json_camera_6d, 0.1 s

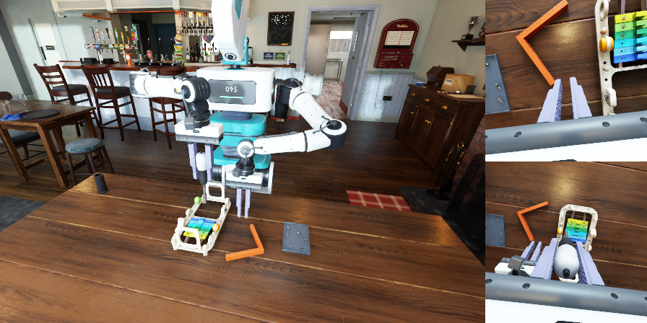R -124 42 725, 0 89 46, -98 -10 19, 34. L 2 200 888, -4 96 29, -98 -9 18, 17. Base. Camera 644, 1 -89 -45
{"right": {"position": [-0.124, 0.042, 0.725], "rotation": [-0.209, 0.446, -0.870, -0.978, -0.097, 0.185], "gripper": 0.034}, "left": {"position": [0.002, 0.200, 0.888], "rotation": [-0.200, 0.273, -0.941, -0.979, -0.094, 0.181], "gripper": 0.017}, "base": [0.000, 0.000, 0.000]}

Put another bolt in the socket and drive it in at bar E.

{"right": {"position": [-0.112, 0.035, 0.717], "rotation": [-0.210, 0.443, -0.872, -0.978, -0.097, 0.186], "gripper": 0.024}, "left": {"position": [0.040, 0.204, 0.884], "rotation": [-0.029, 0.417, -0.909, -0.999, -0.024, 0.021], "gripper": 0.017}, "base": [0.000, 0.000, 0.000]}
